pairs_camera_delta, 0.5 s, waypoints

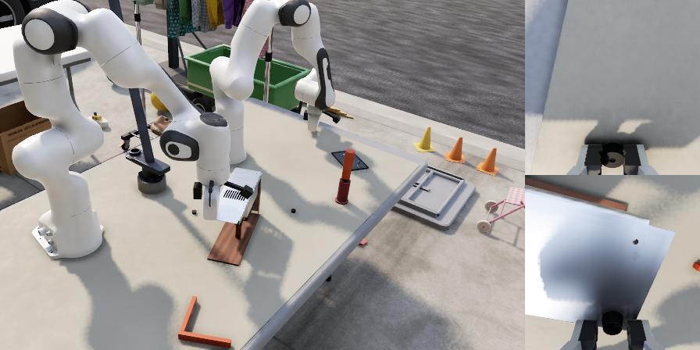R -139 98 1390, -6 85 53, 0 53 -85, 22. L 233 -206 2242, -6 85 53, -24 50 -83, 15. Camera 1012, 6 -85 -53

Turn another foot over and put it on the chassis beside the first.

R: position x=+30 y=-37 z=-11 rotation rx=+11.5 ry=+6.3 rz=-6.1 | L: position x=-13 y=-9 z=-79 rotation rx=-6.4 ry=+1.1 rz=+5.8 grip=-15
